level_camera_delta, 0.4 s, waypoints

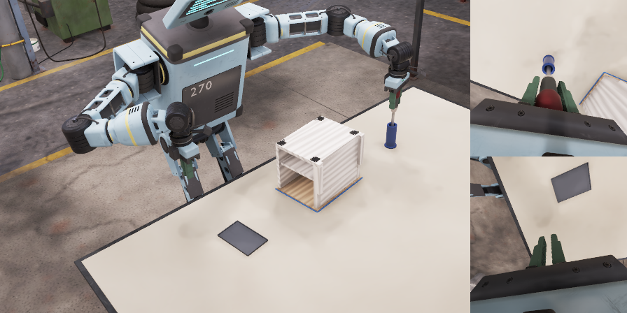R -247 1011 1371, 0 100 0, 59 0 -81, 12. L 507 1076 1805, -2 100 1, -63 0 -78, 36. Base. Camera 1272, -6 57 82, 100 10 0

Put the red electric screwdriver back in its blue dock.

R500500500 L500549499500500500490 B500500500
